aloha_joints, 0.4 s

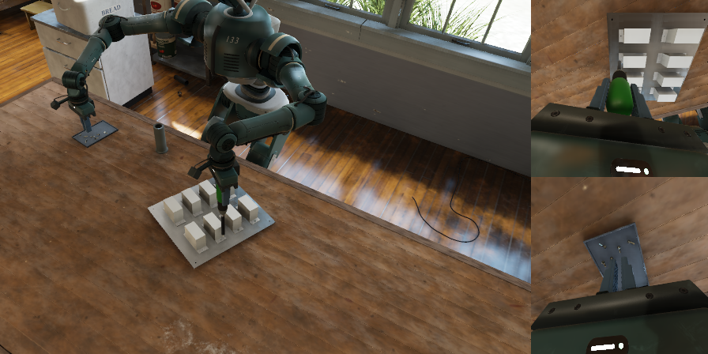R joints 77 53 -91 81 -96 77 32, 513 -336 42, 0 1 -100, -4 -100 -1, 8. L joints 99 56 -95 72 -86 94 -8, 530 412 207, 0 0 -100, -42 -91 0, 35. Torso joints 350. Base. Camera 1138 1023 1091, -58 -44 -68, -65 76 5
[1.732, 0.980, -1.662, 1.261, -1.497, 1.639, -0.148, 0.31, 1.337, 0.916, -1.584, 1.414, -1.672, 1.351, 0.550, 0.07, 0.350, 0.000, 0.000, 0.000]

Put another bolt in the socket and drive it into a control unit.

[1.713, 0.986, -1.665, 1.274, -1.503, 1.616, -0.141, 0.00, 1.313, 0.906, -1.591, 1.391, -1.686, 1.326, 0.553, 0.08, 0.350, 0.000, 0.000, 0.000]
